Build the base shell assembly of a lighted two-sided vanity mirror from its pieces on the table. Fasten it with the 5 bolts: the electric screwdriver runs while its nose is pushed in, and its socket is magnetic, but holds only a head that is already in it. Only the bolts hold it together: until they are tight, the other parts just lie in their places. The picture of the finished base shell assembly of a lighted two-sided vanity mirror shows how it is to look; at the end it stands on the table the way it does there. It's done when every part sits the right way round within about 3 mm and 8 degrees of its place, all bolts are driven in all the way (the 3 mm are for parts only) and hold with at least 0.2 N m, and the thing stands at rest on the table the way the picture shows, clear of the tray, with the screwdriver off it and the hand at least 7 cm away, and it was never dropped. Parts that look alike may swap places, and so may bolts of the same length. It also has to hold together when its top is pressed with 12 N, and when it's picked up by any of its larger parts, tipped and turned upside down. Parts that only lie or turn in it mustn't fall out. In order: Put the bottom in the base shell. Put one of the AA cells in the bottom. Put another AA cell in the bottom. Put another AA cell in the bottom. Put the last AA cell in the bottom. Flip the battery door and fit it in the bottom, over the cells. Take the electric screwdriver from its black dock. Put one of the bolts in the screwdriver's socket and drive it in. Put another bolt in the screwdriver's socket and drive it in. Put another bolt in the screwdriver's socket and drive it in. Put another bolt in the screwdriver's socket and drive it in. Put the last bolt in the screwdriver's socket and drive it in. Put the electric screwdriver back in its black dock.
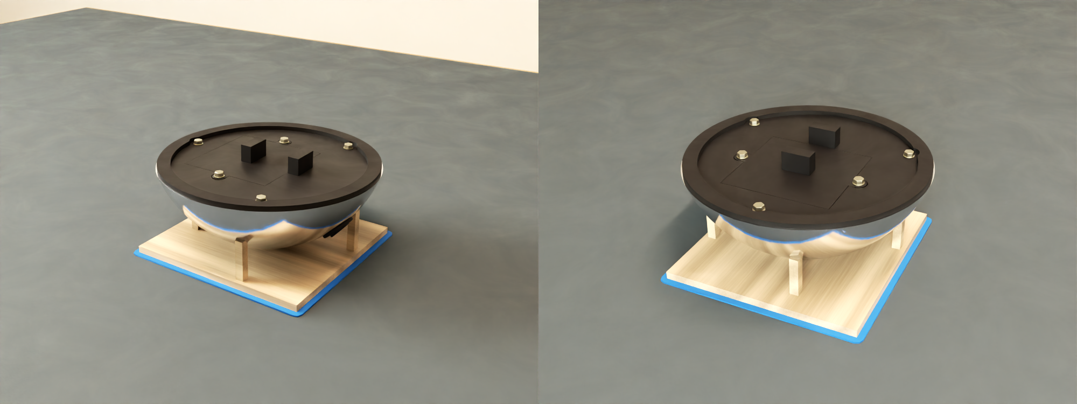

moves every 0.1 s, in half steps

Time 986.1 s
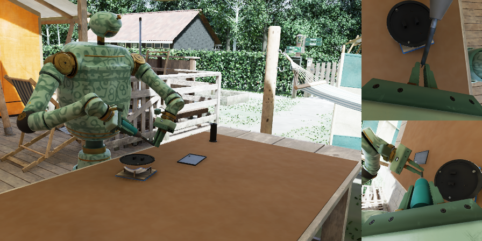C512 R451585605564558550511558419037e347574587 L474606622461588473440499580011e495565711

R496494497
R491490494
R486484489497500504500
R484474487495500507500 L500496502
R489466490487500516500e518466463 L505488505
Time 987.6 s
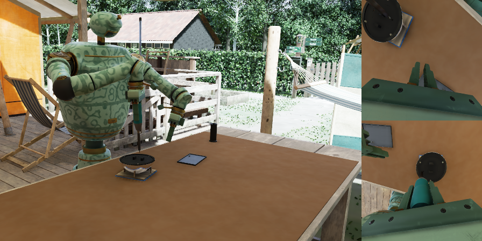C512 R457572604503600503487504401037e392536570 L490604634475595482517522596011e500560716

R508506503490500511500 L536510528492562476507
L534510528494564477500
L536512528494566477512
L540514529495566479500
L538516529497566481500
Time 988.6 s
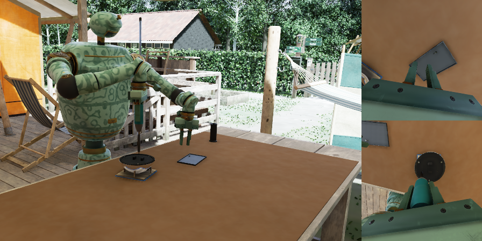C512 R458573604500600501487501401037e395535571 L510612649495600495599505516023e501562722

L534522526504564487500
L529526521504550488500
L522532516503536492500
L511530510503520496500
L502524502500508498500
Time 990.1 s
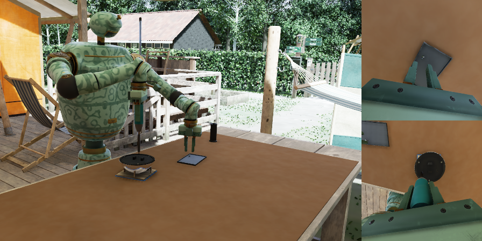C512 R458573604500600501487501401037e395535571 L516621653501600499598498481023e499565723

hold
hold
hold
hold
hold
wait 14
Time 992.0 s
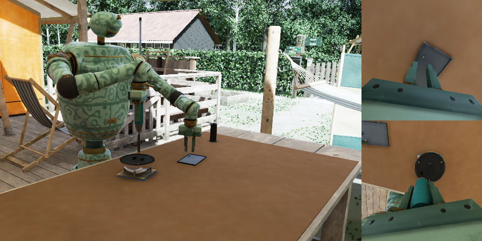C512 R458573604500600501487501401037e395535571 L516621653501600499598498481023e499565723

hold
hold
hold
hold
hold
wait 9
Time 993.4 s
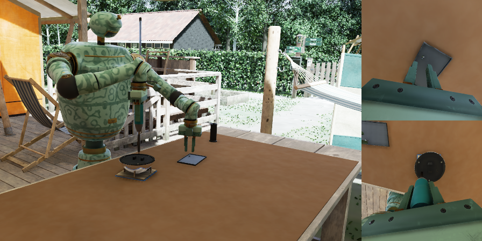C512 R458573604500600501487501401037e395535571 L516621653501600499598498481023e499565723

hold
hold
hold
hold
hold
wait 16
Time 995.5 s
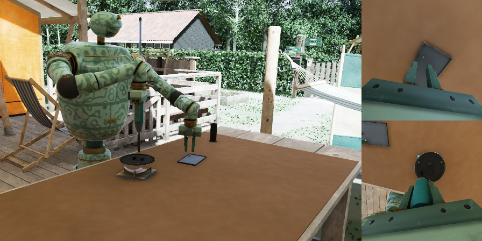C512 R458573604500600501487501401037e395535571 L516621653501600499598498481023e499565723

hold
hold
hold
hold
hold
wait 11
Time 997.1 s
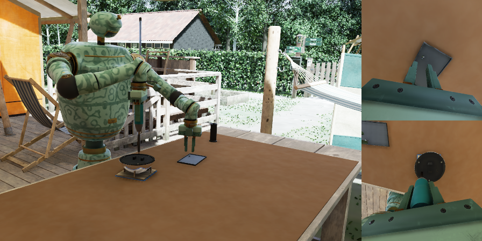C512 R458573604500600501487501401037e395535571 L516621653501600499598498481023e499565723

hold
hold
hold
hold
hold
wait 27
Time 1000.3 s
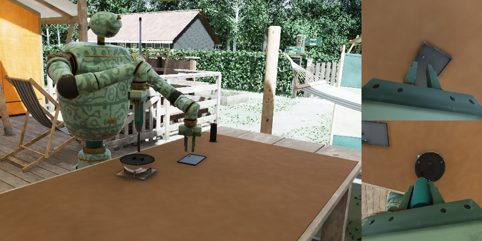C512 R458573604500600501487501401037e395535571 L516621653501600499598498481023e499565723

hold
hold
hold
hold
hold
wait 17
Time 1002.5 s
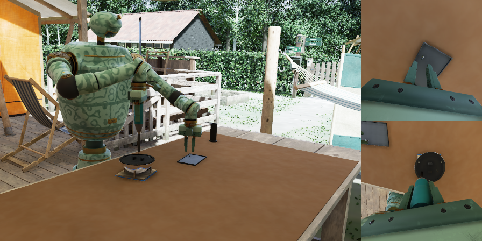C512 R458573604500600501487501401037e395535571 L516621653501600499598498481023e499565723

hold
hold
hold
hold
hold
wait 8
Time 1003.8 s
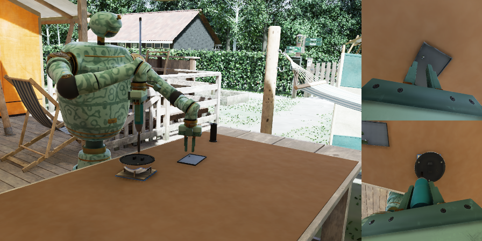C512 R458573604500600501487501401037e395535571 L516621653501600499598498481023e499565723

hold
hold
hold
hold
hold
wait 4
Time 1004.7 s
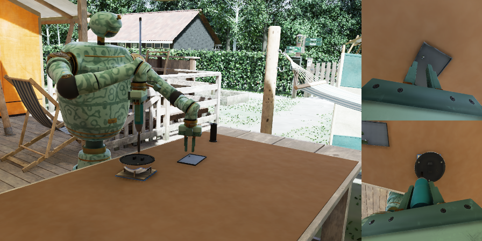C512 R458573604500600501487501401037e395535571 L516621653501600499598498481023e499565723

hold
hold
hold
hold
hold
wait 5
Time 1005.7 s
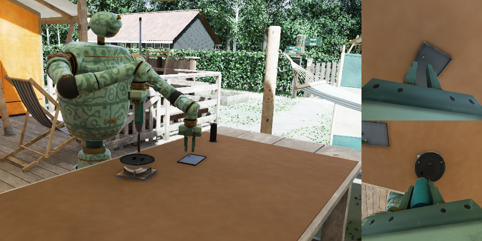C512 R458573604500600501487501401037e395535571 L516621653501600499598498481023e499565723

hold
hold
hold
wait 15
L498498500500500500503
R498498500 L500502502500502500500
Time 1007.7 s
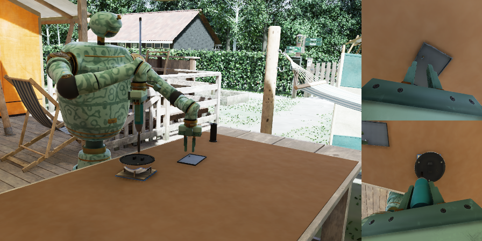C512 R458573604500600501487501401037e395535571 L516621653501600499598498481026e499565723

R498500500 L499508504500504500488
R498502502 L500514510500504500500
R498502502 L502518512500506500496
R498504500 L502520512500506500500
R498504500 L500522510500506500500
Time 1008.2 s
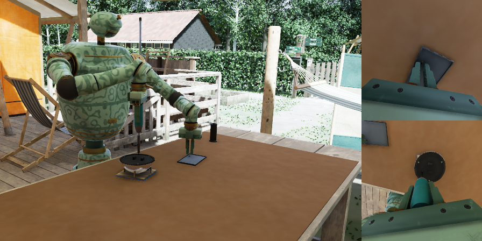C512 R458575604500600501487501401037e395536571 L517625656501600499597499476010e498566725

R498504500 L499518508500504500500
R498504500 L499514504
R498504500 L500508502
R500502502 L498506500
R500502502 L498506500
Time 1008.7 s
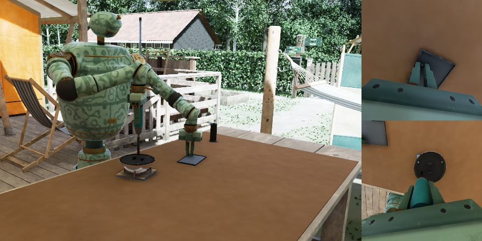C512 R458577604500600501487501401037e394537571 L517628656501600499597498475010e497567725

R500504502 L498506500500500500497
R500504500
R500502500
R502502500500500502500 L502504498498500498497
R502502500 L503504494
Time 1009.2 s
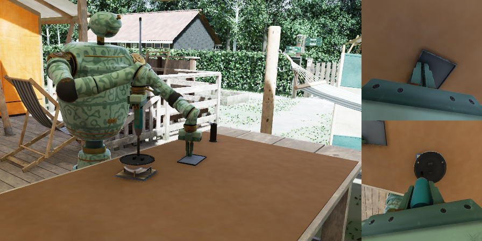C512 R458578604500600500487500401037e395538572 L516628656501600499597499475006e497567725

L504504490
L504504487498500500508
hold
L501502496500500500515
L500500500500500500504
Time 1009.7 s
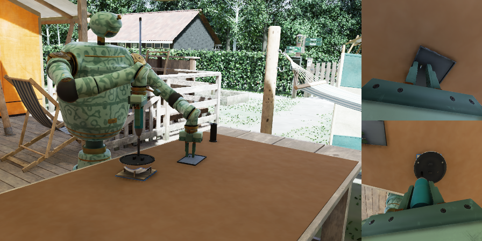C512 R458578604500600501486501401037e395538572 L518628654502600499597498475021e497567723

hold
hold
hold
L498500498
L495500491
L496498489
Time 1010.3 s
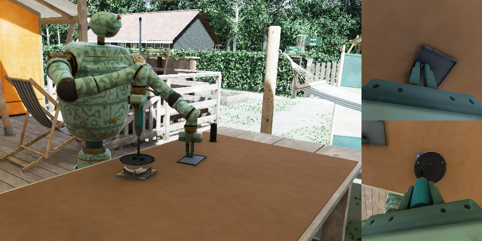C512 R458578604500600501487500401037e395538572 L517628653501600499597499475010e497567722

L497498491
hold
hold
L498498500500500500489
hold
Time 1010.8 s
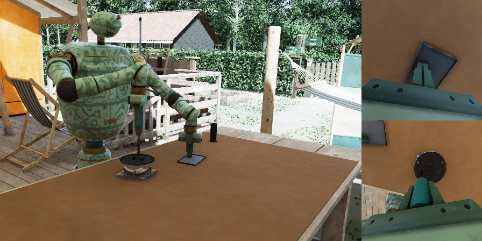C512 R458578604500600501487501401037e395538572 L516628652501600499597499475002e496567721

hold
L500500500
hold
hold
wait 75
R498502500 L500494502
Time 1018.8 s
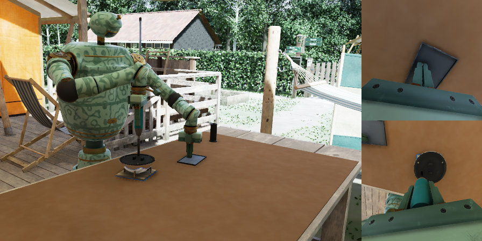C512 R458578604500600501487501401037e395538572 L517628652501600499597499475001e496567721

R498504500 L500488502
R498508500 L498476500500498500500
R498508500 L495464495500492500500
R498508500 L487460492500480502500
L478462486497466506500
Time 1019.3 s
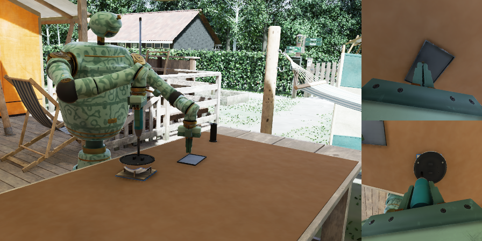C512 R458579604500600501487501401037e394539572 L515621652501600498599499485001e498565722

R500506500 L471468481496454510500
R500506500 L467470476496442513500
L466474474496436513500
L464476472496434513500
L462478471497434516500
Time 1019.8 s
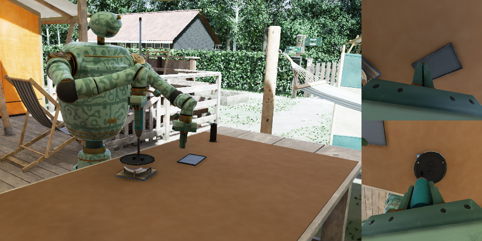C512 R458579604500600501487501401037e395539572 L505614645492599492592511538001e499564720

L464478474499436518500
L466478474501436518500e496500489
L464478474503436519500
L464480474505434519500
R498506502 L464482474505436519500
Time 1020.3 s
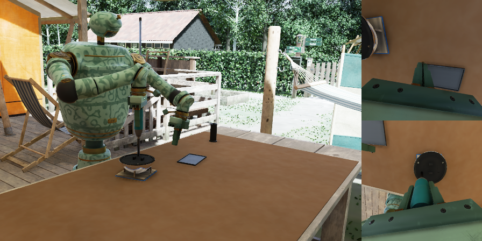C512 R458579604500600501487501401037e394539572 L496609638481597486553522582001e498563717

L464482472507436521500
L464484474506438523500
L464486474508438524500
L462486473510438524500
L462486471512438526500
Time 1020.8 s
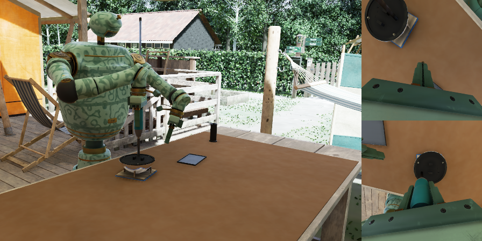C512 R458579604500600500487500401037e394539572 L486604631471594480495519598001e498563714

L464488474512440526500
L464492474512440526500
L464494474512442526500e488512490
L467500478513452522500
L470508483509464518500
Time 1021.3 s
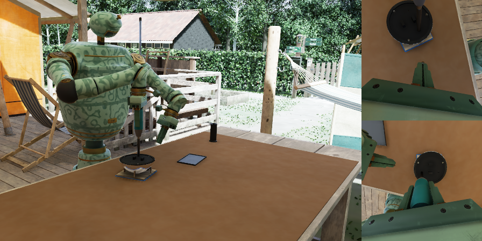C512 R458579604500600500487500401037e394539572 L477603624462589474447502585001e496564711

L476514486506476511500
L483516491
L491512494
R498506500 L496506497500500500500
hold
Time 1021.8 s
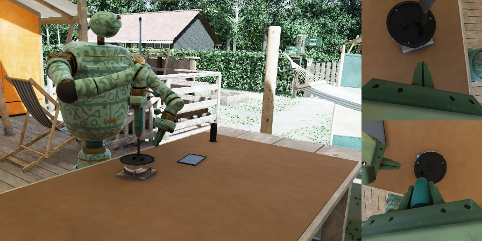C512 R458580604500600500487500401037e394539572 L474606622461588472441499580001e493566710

hold
hold
hold
hold
hold
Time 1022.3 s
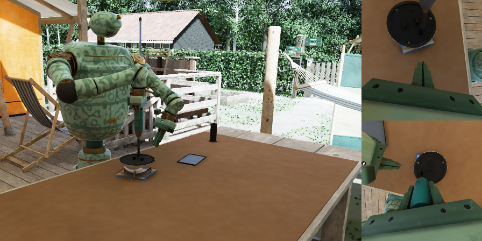C512 R458580604500600500487500401037e394539572 L474606622461588472441499580001e493566710

R498506500
R500506500
hold
hold
R498504500500500500500
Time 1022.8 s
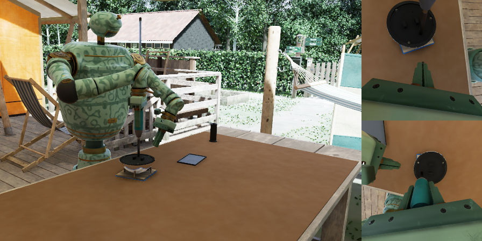C512 R458580604500600500487500401037e394539572 L474606622461588472441499580001e493566710

hold
hold
hold
R500506500
hold
hold
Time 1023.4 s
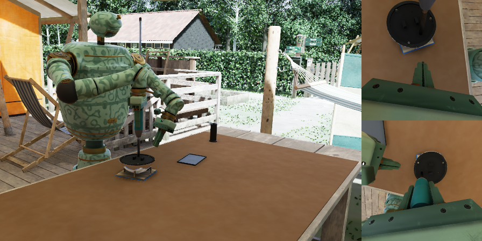C512 R458580604500600501487501401037e394539572 L474606622461588472441499580001e493566710

hold
hold
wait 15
R498504500
R498500500
R500490502
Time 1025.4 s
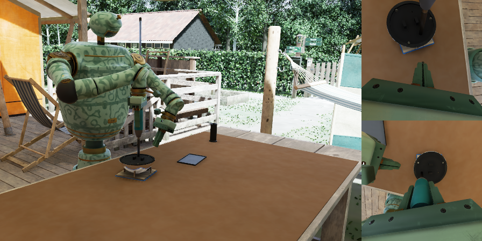C512 R458580604500600501487501401037e394539572 L474606622461588472441499580001e494566710

R500478502
R498468502500500498500
R492458501505500493500e486488489
R486462498513500484500
R481474491520500475500
